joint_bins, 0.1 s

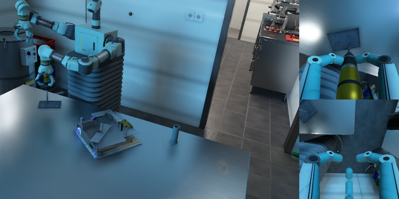R joints 120 70 -87 116 -125 147 -78, 356 -371 348, 0 0 -100, -34 -94 0, 36, tips 0 -26 133, 23 13 133, -22 13 133. L joints 80 6 -78 88 -143 124 9, 477 -47 143, -1 -1 -100, 88 -48 -1, 28, tips 0 23 132, 17 -12 132, -21 -9 132. Torso joints 330. Base. Camera 1734 1353 1025, -80 -39 -46, -49 86 11

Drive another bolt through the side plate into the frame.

128 128 128 128 128 128 128 65 128 128 128 128 128 128 128 128 128 129 124 127 122 128 127 127 24 128 128 128 128 128 128 128 128 128 128 128 128 128
